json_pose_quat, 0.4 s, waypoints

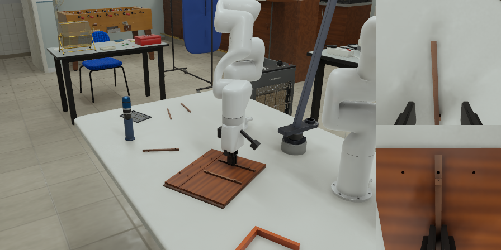R 305 -7 42, -2 0 -100, 90 43 -2, 6. L 171 741 59, 0 0 -100, 81 59 0, 56. Camera 1018 978 688, -44 -81 -39, -88 48 -3
{"right": {"position": [0.305, -0.007, 0.042], "rotation": [0.007, -0.535, -0.845, 0.005], "gripper": 0.006}, "left": {"position": [0.171, 0.741, 0.059], "rotation": [0.000, -0.455, -0.891, 0.003], "gripper": 0.056}}

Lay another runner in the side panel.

{"right": {"gripper": 0.020}}
